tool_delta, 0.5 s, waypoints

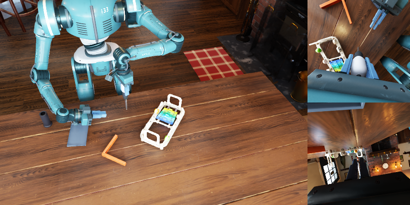R -247 998 861, 90 30 32, -33 0 94, 8. L -126 840 883, 0 100 0, -55 0 83, 34. Base. Camera 1074, 2 72 69, 100 -2 0

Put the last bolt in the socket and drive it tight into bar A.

R478541387468551481501 L385459484500499500466 B500500500
